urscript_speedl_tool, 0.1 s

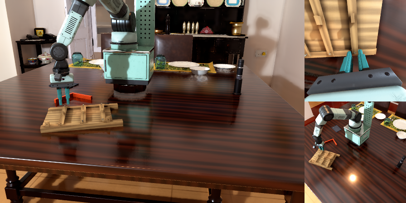R -388 377 1072, -1 100 0, -94 -1 -35, 20. Camera 429, 0 33 94, 100 -1 0

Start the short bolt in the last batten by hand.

speedl(in_tool([0.000, 0.000, 0.000, -0.01, 0.00, -1.72]), a=5)
rq_move(200)
